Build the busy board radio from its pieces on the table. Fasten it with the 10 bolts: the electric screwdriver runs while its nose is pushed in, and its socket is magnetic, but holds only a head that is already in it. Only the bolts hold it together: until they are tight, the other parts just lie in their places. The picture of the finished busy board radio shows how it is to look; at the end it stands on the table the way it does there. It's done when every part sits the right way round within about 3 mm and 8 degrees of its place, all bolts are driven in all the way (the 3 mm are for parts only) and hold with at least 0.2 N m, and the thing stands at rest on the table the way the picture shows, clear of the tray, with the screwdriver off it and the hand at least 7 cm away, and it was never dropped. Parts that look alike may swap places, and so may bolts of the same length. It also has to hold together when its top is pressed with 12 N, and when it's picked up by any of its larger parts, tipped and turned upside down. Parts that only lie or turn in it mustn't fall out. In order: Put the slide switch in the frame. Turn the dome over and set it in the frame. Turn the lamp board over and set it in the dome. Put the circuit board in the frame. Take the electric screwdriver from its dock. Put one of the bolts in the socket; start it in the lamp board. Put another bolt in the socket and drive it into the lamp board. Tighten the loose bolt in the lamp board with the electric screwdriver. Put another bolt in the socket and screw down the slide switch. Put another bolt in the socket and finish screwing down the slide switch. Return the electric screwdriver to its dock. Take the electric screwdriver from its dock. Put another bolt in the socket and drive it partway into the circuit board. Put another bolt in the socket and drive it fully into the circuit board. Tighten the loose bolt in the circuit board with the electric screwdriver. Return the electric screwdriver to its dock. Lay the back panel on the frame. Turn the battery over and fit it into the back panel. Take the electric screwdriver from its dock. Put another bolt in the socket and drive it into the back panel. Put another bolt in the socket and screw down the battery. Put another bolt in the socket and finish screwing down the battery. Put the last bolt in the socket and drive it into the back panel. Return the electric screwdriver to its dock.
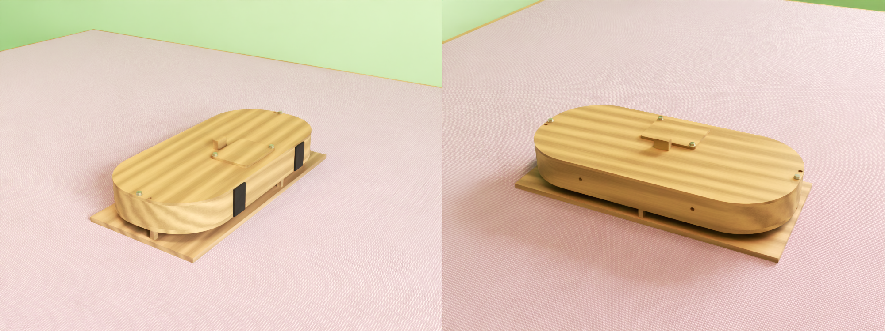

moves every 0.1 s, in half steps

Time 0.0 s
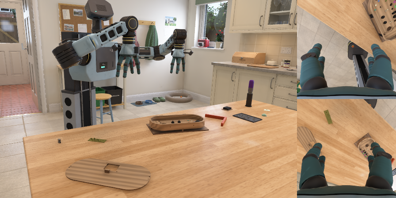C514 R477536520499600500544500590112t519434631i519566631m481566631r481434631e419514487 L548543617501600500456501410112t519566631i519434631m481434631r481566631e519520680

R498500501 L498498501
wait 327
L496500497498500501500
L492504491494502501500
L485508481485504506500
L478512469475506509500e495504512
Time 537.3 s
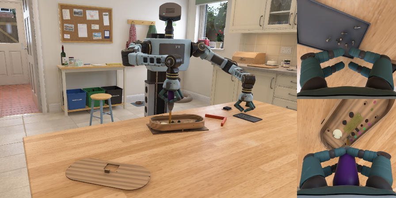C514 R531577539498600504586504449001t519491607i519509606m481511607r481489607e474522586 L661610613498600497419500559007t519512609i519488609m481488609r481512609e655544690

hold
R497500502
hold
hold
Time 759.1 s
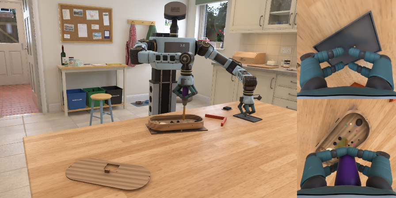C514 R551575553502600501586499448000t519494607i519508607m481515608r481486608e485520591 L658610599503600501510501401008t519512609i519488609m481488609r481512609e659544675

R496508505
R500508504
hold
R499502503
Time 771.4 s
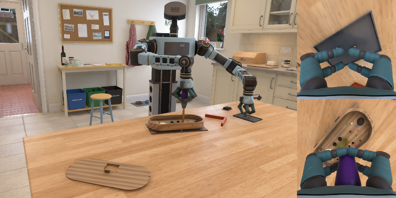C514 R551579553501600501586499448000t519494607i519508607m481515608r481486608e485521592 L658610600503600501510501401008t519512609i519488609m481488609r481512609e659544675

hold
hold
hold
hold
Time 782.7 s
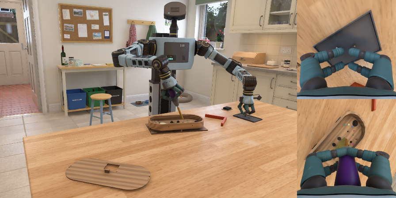C514 R540575552537593502580470448000t519495606i519507606m481515608r481486608e461524599 L658610599503600501510501401008t519512609i519488609m481488609r481512609e659544675

R581450518497502559500
R588456538496504550500
R588462558496506537500
R589470581497508523500e591478486
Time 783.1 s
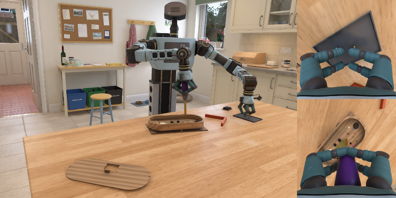C514 R554568557507600501584495447000t519495606i519507606m481515608r481486608e482518591 L658610599503600501510501401008t519512609i519488609m481488609r481512609e659544675

R587476598500510512500
R583480603500510504500
R580484602500510500500 L498498501
R577486601500510500500
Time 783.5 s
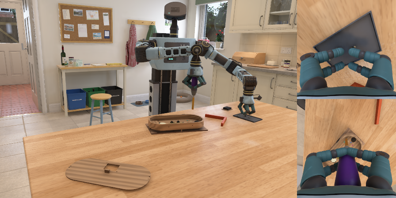C514 R568564574501600500581499442000t519495606i519507606m481515608r481486608e494517591 L658610600503600501510501401008t519512609i519488609m481488609r481512609e659544675

R576488606500510500500
R580486609502510499500e574496509
R581486608502512499500 Le500496496
R585484606499512498500
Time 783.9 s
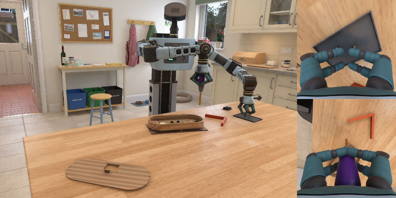C514 R583563592501600500577499437000t519495606i519507606m481515608r481486608e506516592 L658611599503600501510501401008t519512609i519488609m481488609r481512609e659545675

R583482607500512500500
R581482608499510498500
R578482605502510499500
R573482597501510497500
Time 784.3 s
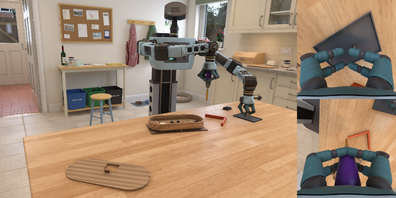C514 R597560610500600499573499431000t519495606i519507606m481515608r481486608e522514598 L658610599503600501510501401008t519512609i519488609m481488609r481512609e659543675

R567484586501510497500
R552488567
R536490548499504498500
R517494527
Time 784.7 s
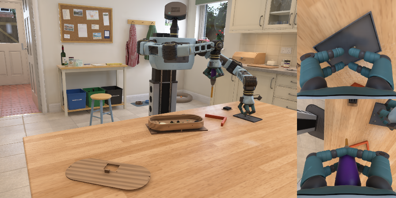C514 R607558622501600500570499428000t519495606i519507606m481515608r481486608e533513605 L658610600503600501510501401008t519512609i519488609m481488609r481512609e659543675

hold
hold
hold
hold
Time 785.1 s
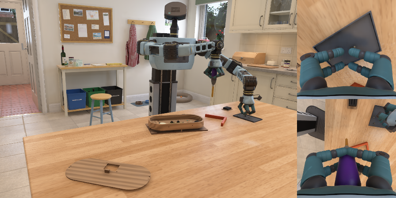C514 R609558624501600499569499428000t519495606i519507606m481515608r481486608e535513605 L658610599503600501510501401008t519512609i519488609m481488609r481512609e659543675

hold
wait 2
L494490497500494500500
L489478492500484500500
L480458484498468501500
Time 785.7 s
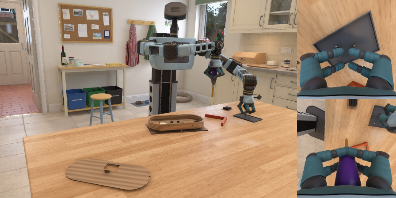C514 R609558624501600499569499428000t519495606i519507606m481515608r481486608e535513605 L657609599503600501516501401008t519512609i519488609m481488609r481512609e659543675

L471440477498452501500
L465428471499440503500
L464426468499438503500
L471440473499448503500
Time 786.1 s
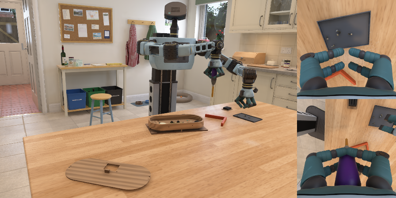C514 R609558624501600499569499428000t519495606i519507606m481515608r481486608e535513605 L652597593501600501548500412008t519512609i519488609m481488609r481512609e658542671

L479458480499462503500
L490476490
L494488497
L496496500500498500500
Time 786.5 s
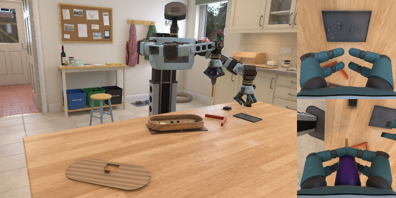C514 R609558624501600499569499428000t519495606i519507606m481515608r481486608e535513605 L650593591500600501558501419008t519512609i519488609m481488609r481512609e657541668

hold
hold
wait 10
L497500504500494500500
L497500504500484500500
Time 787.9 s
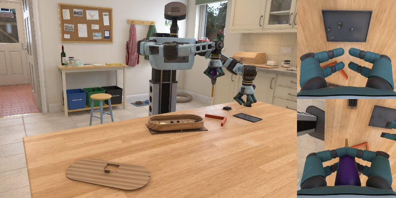C514 R609558624501600499569499428000t519495606i519507606m481515608r481486608e535513605 L650593591500600501560501420008t519512609i519488609m481488609r481512609e657541668

L499504503500464500500
L502504503500444500500
L505508504500422500500
L507510508500404500500
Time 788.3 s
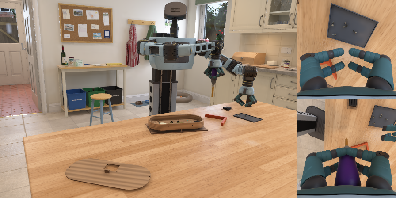C514 R609558624501600499569499428000t519495606i519507606m481515608r481486608e535513605 L651594591499600501580501439008t519512609i519488609m481488609r481512609e656543668

L508514509500390500500
L506512510500384500500
L506514510500384500500
L506512510500384500500
